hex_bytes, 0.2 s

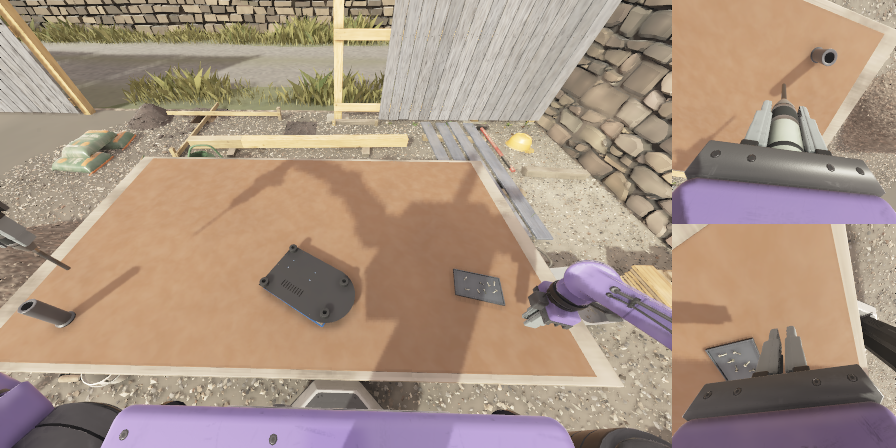R 531 647 197, 1 100 -8, -28 -7 -96, 10. L -721 418 302, 0 100 0, -100 0 -8, 35. Base. Camera 719, 0 77 64, 100 0 0

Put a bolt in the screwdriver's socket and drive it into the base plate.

77F72F82F7B581837EE3D800800800800800800E4E800800800
